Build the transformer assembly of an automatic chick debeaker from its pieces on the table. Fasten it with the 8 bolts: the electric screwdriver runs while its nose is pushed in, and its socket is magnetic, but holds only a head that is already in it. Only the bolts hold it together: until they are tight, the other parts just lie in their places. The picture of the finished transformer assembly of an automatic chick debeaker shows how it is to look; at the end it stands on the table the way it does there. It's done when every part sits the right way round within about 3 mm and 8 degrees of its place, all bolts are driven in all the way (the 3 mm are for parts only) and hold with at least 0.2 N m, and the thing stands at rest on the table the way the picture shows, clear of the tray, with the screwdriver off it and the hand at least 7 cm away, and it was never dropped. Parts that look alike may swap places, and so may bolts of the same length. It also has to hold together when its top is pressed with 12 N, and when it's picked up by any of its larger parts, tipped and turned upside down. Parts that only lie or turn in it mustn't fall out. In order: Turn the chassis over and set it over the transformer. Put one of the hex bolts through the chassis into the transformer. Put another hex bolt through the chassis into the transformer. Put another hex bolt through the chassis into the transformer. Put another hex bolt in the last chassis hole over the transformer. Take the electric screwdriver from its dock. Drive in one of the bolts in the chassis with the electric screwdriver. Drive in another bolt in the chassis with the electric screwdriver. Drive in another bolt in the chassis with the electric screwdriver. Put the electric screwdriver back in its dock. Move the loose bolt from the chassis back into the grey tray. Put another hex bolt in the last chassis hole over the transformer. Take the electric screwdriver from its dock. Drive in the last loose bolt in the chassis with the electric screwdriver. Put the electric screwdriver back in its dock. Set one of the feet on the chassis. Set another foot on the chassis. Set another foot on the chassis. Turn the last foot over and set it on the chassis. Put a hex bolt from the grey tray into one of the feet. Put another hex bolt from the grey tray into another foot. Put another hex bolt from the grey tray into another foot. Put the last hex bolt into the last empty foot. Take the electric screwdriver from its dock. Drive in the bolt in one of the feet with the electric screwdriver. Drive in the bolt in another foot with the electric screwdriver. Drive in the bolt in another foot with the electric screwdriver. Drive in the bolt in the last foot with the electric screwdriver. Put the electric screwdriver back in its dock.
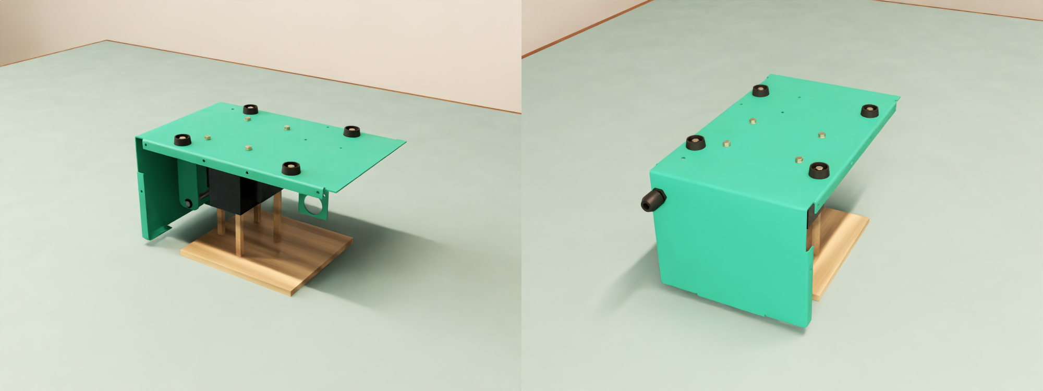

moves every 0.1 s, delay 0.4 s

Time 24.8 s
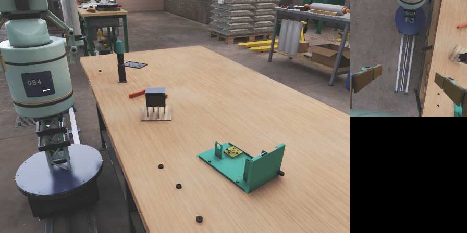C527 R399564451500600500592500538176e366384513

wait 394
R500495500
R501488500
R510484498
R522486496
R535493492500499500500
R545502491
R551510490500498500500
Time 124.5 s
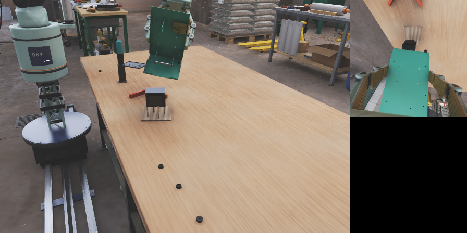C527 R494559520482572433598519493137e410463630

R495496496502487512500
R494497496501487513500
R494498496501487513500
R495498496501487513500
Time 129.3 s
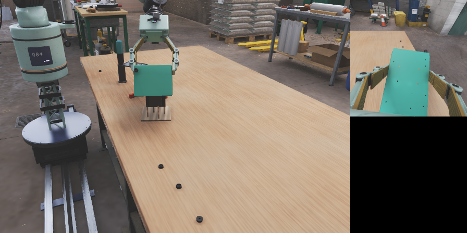C527 R481584508502564423400500497137e402455623

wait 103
R500498500501500500500
R500497500504500501500
R499496500508500501500
R500496500511500500500
R500496500514500500500
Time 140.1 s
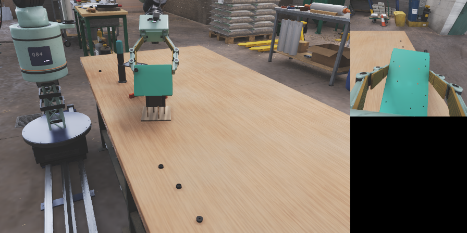C527 R481583508502565424400500497137e401455623

R500497499516500500500
R499496499516500500500
R500496498516500499500
R500496499514500499500
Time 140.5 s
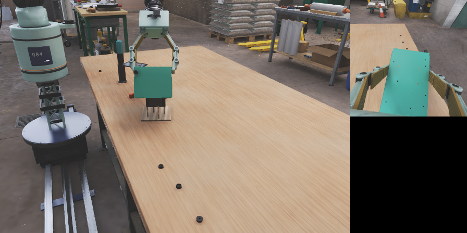C527 R481583508501576435400499498137e399454619

R500497499513500500500
R500497499510500500500
R500498499507500499500
R500497500503500499500
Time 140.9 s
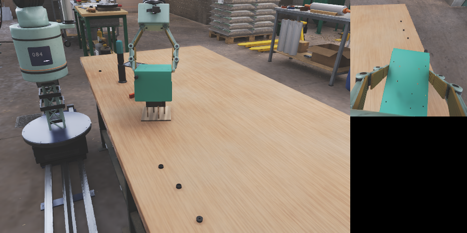C527 R481582508500589454400499498137e396457614

hold
hold
hold
hold
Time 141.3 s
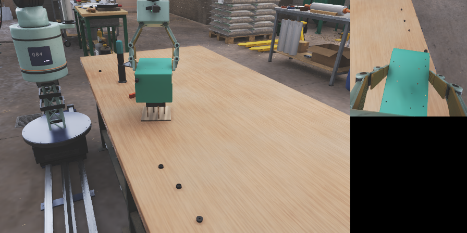C527 R481581508500594467400500497137e395463607

hold
hold
hold
hold
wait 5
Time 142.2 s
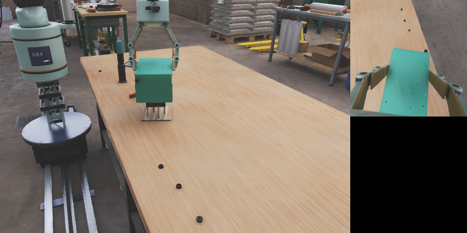C527 R481581508500594466400500497137e394463607

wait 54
R500499500
R500503498501499500500
R501508496
R501516495
R501522495500500500500
R501524497
R500524499
R500519501
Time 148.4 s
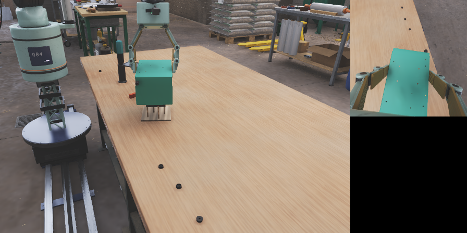C527 R481585507500595468400499497137e395467605

R500516501
R500513501
R500510500
R500507500
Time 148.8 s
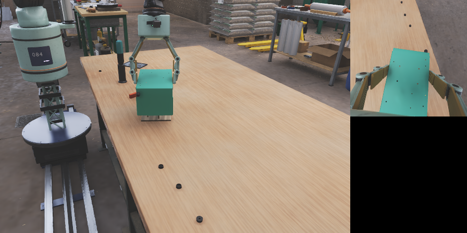C527 R481594506500595468400499497137e397472604

R500506500
R500503501
R500500501
hold
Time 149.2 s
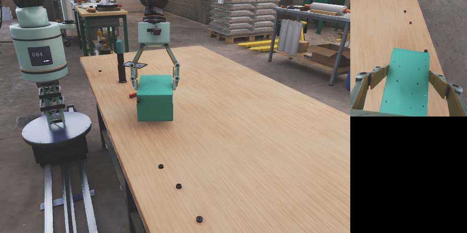C527 R481601506500595468400499497137e398476603

hold
hold
hold
R499499500
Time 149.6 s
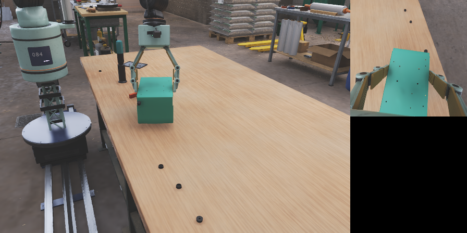C527 R482603506501595468400499496137e398476603

R499500500
R500500500
R500500501
R500500501
hold
R500500500
hold
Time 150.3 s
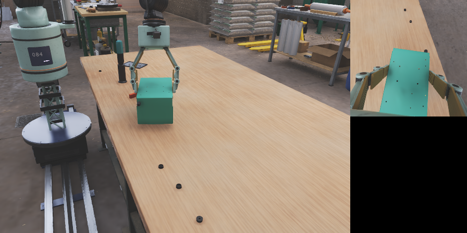C527 R481603506501595468400499496137e398477603

R500500500
R500499501
R500500501
hold
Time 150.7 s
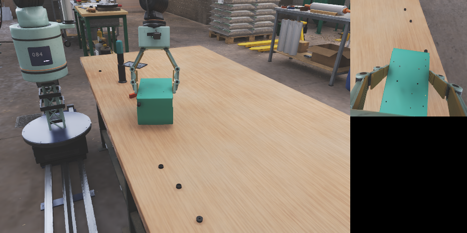C527 R481604506500595468400499497137e398477603

R500500500
R500498500
hold
hold
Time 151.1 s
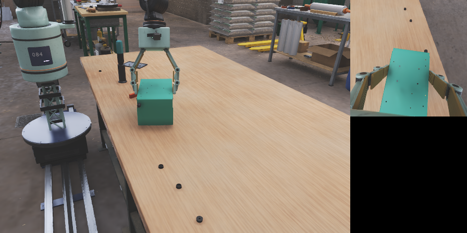C527 R481605506501595468400499497137e398477603

hold
hold
hold
hold
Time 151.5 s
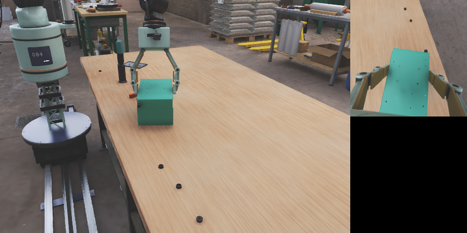C527 R481605506501595468400499497137e398477602

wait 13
R500498501
R500498502
R500498503
R500498503
hold
